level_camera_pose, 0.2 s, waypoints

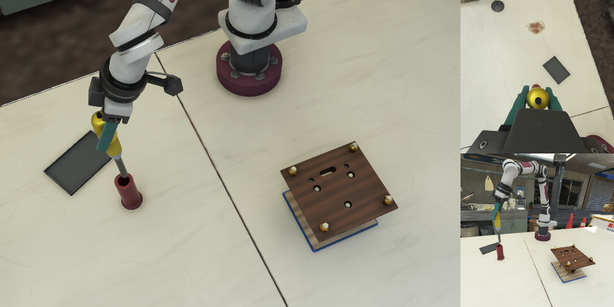R -222 715 444, -39 92 -4, -11 0 99, 34. Camera 1005, 0 87 49, 100 0 0
R445679361461592496489500599034

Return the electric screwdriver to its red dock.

R443684361460592496489500599000
